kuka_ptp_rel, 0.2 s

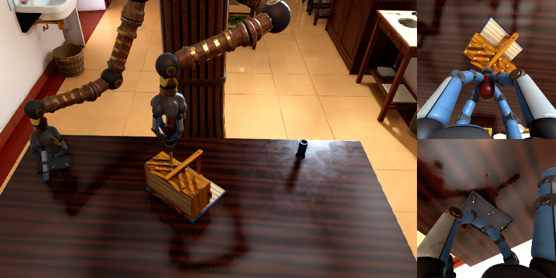R joints 58 22 -21 83 8 -103 46, 536 -654 812, 0 0 -100, 13 -99 0, 11, tips 0 -15 163, 142 0 162, 0 15 163, -146 0 158. L joints 12 99 -105 84 100 -73 23, 713 -77 1124, 1 -4 -100, -69 72 -4, 28, tips 0 23 177, 22 0 177, 0 -24 178, -24 0 178. Torso joints 466. Base. Camera 1720 48 1982, -75 2 -66, 1 100 2

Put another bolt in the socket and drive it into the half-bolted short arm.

R: GRIP(10.7)
L: PTP_REL {A1 0.04, A2 -0.32, A3 -0.16, A4 0.24, A5 -0.37, A6 0.25, A7 0.26}
L: GRIP(12.6)
